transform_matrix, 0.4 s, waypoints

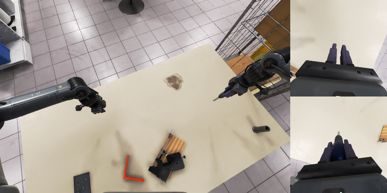R 487 -471 265, 0 0 -100, -89 46 0, 35. L 418 273 146, 0 0 -100, 99 17 0, 16. Base. Head 0 69. Camera 216 0 894, 36 0 -93, 0 -100 0
right matrix: -0.456 -0.890 0.000 0.487 -0.890 0.456 -0.001 -0.471 0.001 0.000 -1.000 0.265; gripper: 0.035
left matrix: -0.171 0.985 -0.002 0.418 0.985 0.171 -0.004 0.273 -0.004 -0.002 -1.000 0.146; gripper: 0.016
base: 0.000 0.000 0.000
head: 0.001 1.201

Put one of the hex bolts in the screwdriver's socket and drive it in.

right matrix: -0.248 -0.969 0.005 0.440 -0.969 0.248 0.004 -0.318 -0.005 -0.004 -1.000 0.257; gripper: 0.000
left matrix: -0.171 0.985 -0.001 0.418 0.985 0.170 -0.004 0.273 -0.004 -0.002 -1.000 0.146
head: 0.002 1.201
